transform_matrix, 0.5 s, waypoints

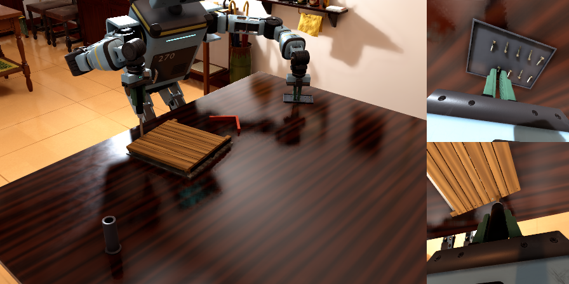R 509 -430 207, 0 -1 -100, 17 -99 1, 29. L 594 399 21, 0 0 -100, 66 75 0, 9. Base. Camera 1921 -1150 920, -69 53 -50, 61 79 0
right matrix: 0.985 0.170 0.005 0.509 0.170 -0.985 -0.007 -0.430 0.003 0.008 -1.000 0.207; gripper: 0.029
left matrix: -0.749 0.663 0.003 0.594 0.663 0.749 0.000 0.399 -0.002 0.002 -1.000 0.021; gripper: 0.009
base: 0.000 0.000 0.000

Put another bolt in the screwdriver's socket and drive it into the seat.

right matrix: 0.985 0.171 0.004 0.509 0.171 -0.985 -0.003 -0.431 0.003 0.004 -1.000 0.201; gripper: 0.000
left matrix: -0.749 0.663 0.002 0.594 0.663 0.749 0.001 0.398 -0.001 0.002 -1.000 0.014
